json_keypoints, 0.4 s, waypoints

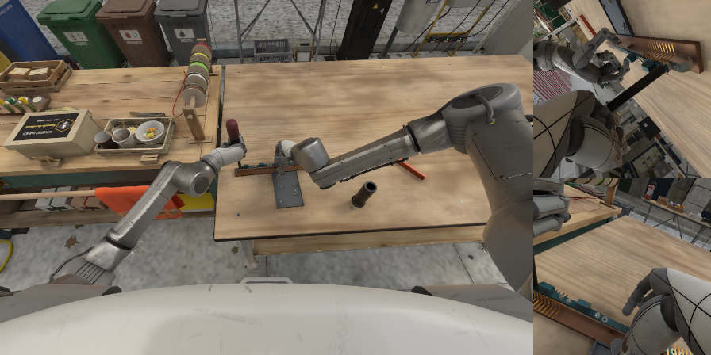R 586 -40 28, -3 26 -96, 99 11 0, 21, tips 16 25 122, 17 77 123, 7 47 80, -11 44 71. L 636 114 131, 99 8 -9, -7 99 10, 0, tips 23 -68 113, 22 -45 68, 6 -43 69, -11 -40 63. Base. Head 0 58. Camera 123 0 683, 53 0 -85, 0 -100 0
{"right": {"points": [589.6, -71.7, 143.7, 566.0, -42.4, 28.0, 606.3, -38.0, 28.0], "thumb": [15.5, 25.1, 121.8], "index": [17.1, 76.8, 123.1], "middle": [7.0, 46.9, 79.8], "ring": [-11.0, 43.6, 71.2]}, "left": {"points": [516.7, 104.7, 142.2, 635.0, 124.4, 132.0, 636.5, 104.6, 129.9], "thumb": [23.4, -68.1, 112.7], "index": [22.1, -45.2, 68.4], "middle": [6.0, -43.3, 68.9], "ring": [-10.8, -40.4, 63.1]}, "base": [0.0, 0.0, 0.000], "head": [0.000, 1.013]}

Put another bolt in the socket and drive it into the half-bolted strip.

{"right": {"points": [589.7, -71.6, 143.6, 565.8, -42.4, 27.9, 606.8, -37.9, 27.9], "thumb": [15.0, 25.1, 121.8], "index": [17.3, 77.1, 122.7], "middle": [6.2, 47.0, 79.5], "ring": [-11.0, 43.9, 70.9]}, "left": {"points": [516.7, 104.5, 142.9, 635.1, 124.3, 133.7, 636.6, 104.5, 131.6], "thumb": [24.4, -70.9, 110.8], "index": [22.5, -45.6, 66.4], "middle": [6.2, -47.5, 66.1], "ring": [-11.2, -42.8, 61.3]}, "base": [0.0, -0.1, 0.000]}
